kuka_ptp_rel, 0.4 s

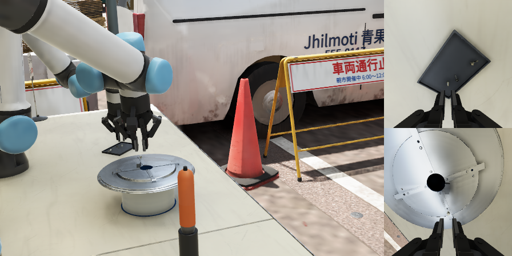R joints 37 16 104 130 84 -32, 441 65 153, 7 18 -98, -94 35 0, 15. L joints -21 5 140 153 103 58, 457 487 46, 5 26 -96, -98 18 0, 10. Camera 213 -1107 557, 29 91 -30, 95 -32 -4

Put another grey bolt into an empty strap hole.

L: PTP_REL {A1 0.48, A2 1.69, A3 -0.03, A4 0.90, A5 0.43, A6 3.22}
